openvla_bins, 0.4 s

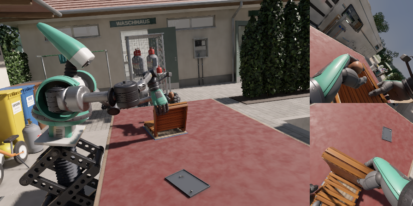R 55 47 1193, 16 74 65, 34 57 -74, 0, tips 14 37 124, 20 52 120, 4 49 126, -12 49 120, -28 63 109. L 103 -26 1285, -10 24 -97, -99 9 12, 18, tips 15 -30 125, 21 -63 126, 4 -62 125, -13 -63 121, -27 -67 109. Base. Camera 481, -9 -97 -22

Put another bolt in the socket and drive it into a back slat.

128 128 128 128 128 128 0 128 128 128 128 128 128 128 128 128 128 128 128 128 128 128 128 128 128 128 128 128 42 128 128 128 128 128 128 128 128 128 128 128 128 128 128 128 128 128 128
